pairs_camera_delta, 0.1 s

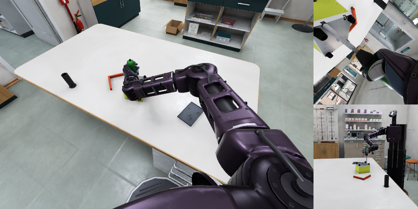R -104 -186 660, 45 -63 63, -89 -31 33, 0, tips 12 37 100, 18 38 104, 5 28 99, -10 38 102, -24 40 90. Base. Head -18 54. Camera 1408, 0 -59 -81

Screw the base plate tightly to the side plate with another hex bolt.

position x=+0 y=+0 z=+0 thumb thumb_x=+6 thumb_y=+25 thumb_z=-13 index index_x=-4 index_y=-28 index_z=-21 middle middle_x=+0 middle_y=-2 middle_z=-2 ring ring_x=+0 ring_y=+1 ring_z=+0 little little_x=-1 little_y=-2 little_z=+0 | base forward=+0 left=+0 turn_left=+0.0
